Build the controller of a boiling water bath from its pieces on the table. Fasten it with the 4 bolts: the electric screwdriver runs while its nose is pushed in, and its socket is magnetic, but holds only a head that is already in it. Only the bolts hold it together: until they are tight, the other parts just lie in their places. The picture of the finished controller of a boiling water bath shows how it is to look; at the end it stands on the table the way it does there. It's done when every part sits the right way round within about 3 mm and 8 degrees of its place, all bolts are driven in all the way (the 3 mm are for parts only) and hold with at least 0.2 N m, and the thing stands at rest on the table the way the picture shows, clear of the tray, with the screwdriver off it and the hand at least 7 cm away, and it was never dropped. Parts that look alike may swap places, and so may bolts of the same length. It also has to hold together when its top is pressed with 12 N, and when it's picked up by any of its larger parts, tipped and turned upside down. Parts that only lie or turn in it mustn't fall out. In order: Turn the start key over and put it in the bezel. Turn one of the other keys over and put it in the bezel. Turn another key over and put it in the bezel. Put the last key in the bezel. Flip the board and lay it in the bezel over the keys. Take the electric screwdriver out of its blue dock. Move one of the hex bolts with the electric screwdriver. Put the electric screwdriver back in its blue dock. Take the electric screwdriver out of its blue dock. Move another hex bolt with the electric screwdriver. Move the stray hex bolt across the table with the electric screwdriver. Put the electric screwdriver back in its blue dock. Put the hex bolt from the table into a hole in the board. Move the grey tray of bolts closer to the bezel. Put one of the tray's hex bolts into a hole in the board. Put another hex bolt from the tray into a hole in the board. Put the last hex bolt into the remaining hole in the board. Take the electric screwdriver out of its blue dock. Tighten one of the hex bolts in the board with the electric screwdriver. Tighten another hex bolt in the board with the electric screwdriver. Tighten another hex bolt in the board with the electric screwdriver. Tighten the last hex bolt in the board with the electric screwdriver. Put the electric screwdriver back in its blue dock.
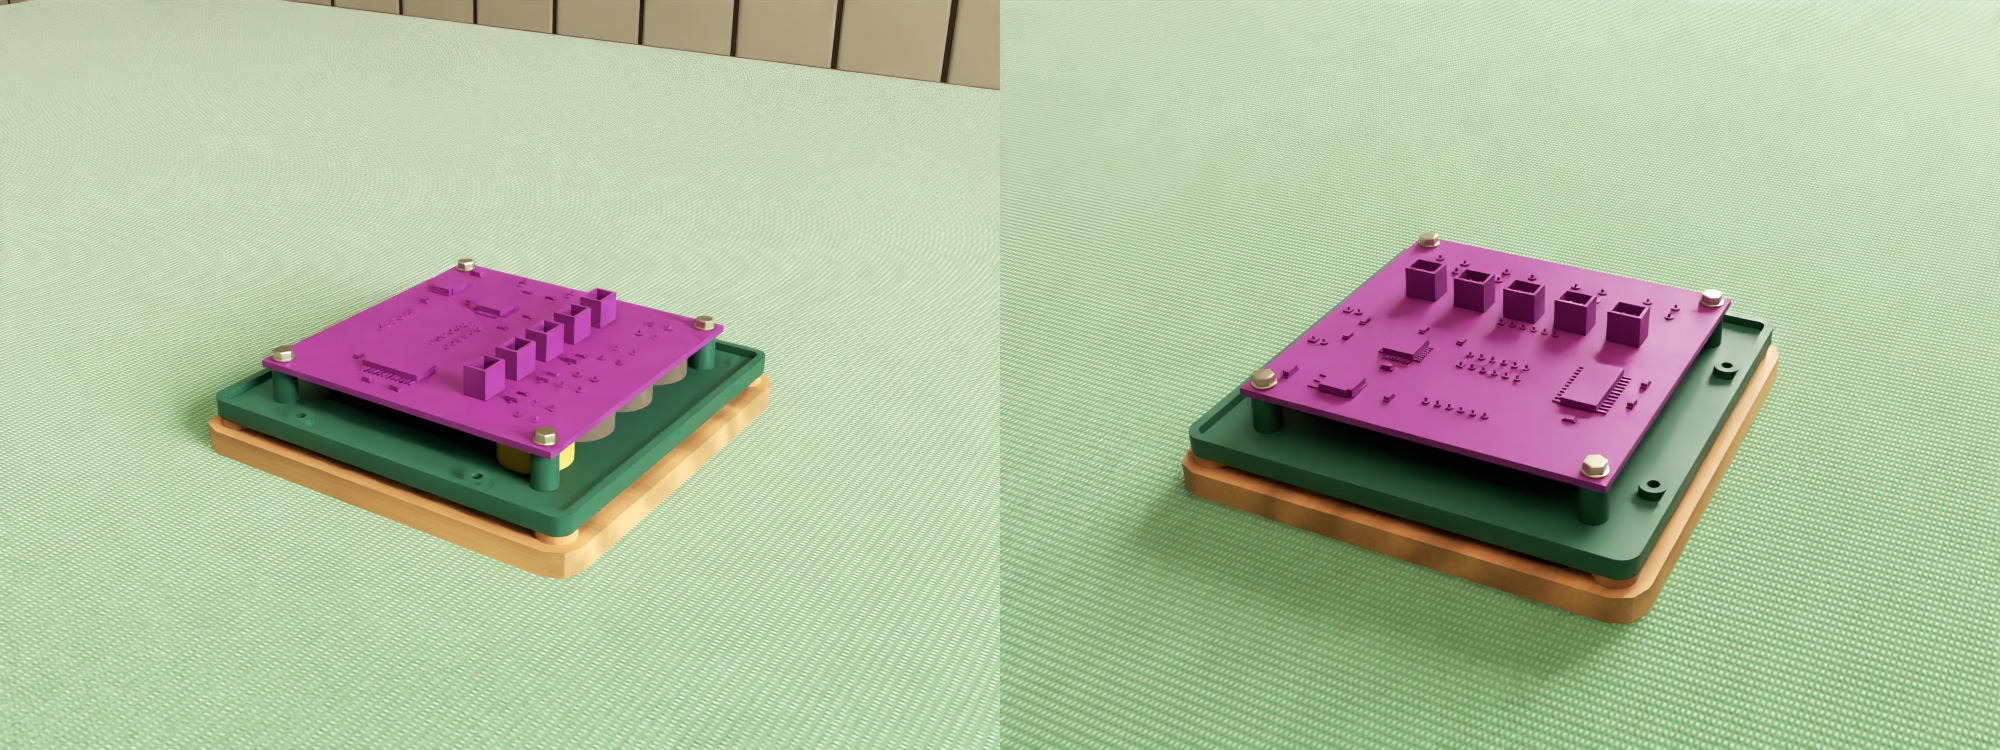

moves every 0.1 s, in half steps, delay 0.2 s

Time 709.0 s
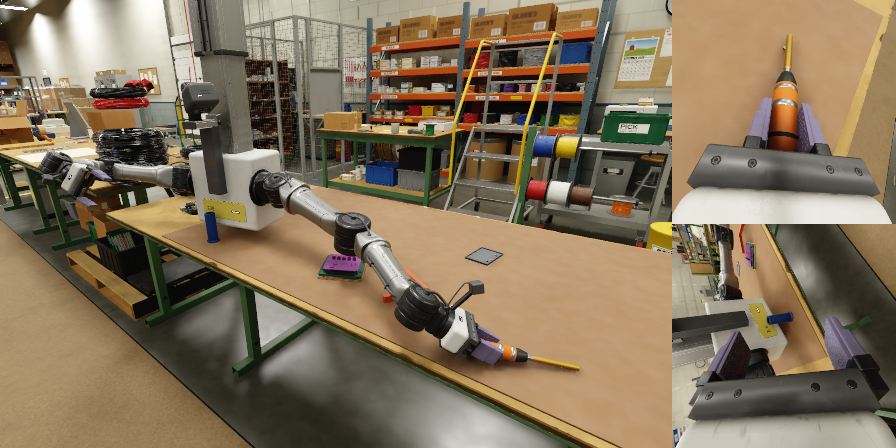C520 R303576551584550479445581478092e256574640 L581628408587545479476500403031e511595493

hold
hold
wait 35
L500500502500498502500
L503500506500496502500
L503500512500494502500
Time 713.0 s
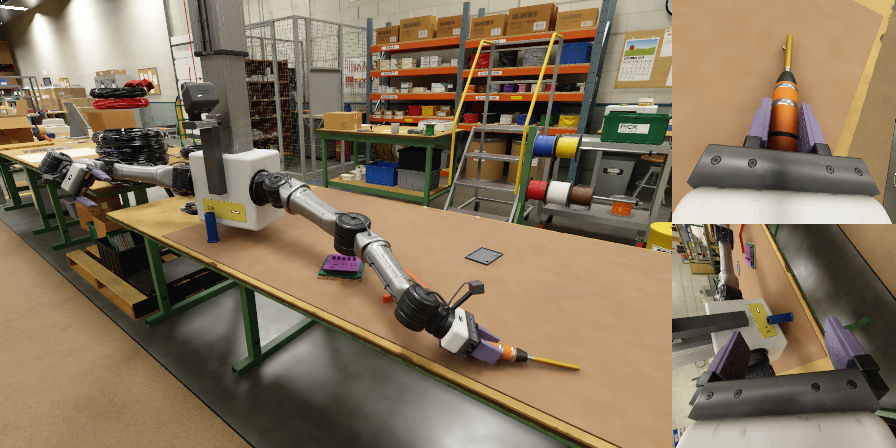C520 R303576551584550479445581478092e256574640 L581628408587545479476500403031e510595493

L504500518500490502500
L504500518500488502500
L504500516500488502500
L502500516500488502500
L502500516500488500500
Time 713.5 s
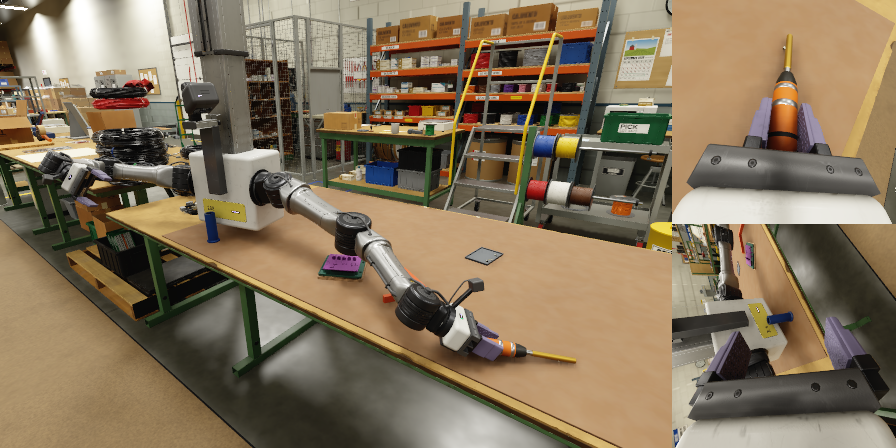C520 R303576551584550479446581478092e256574640 L582628412588546486484500401031e511595493

L502500516502490500500
L501500512500494502500
L501500508500496502500
L500500504
hold
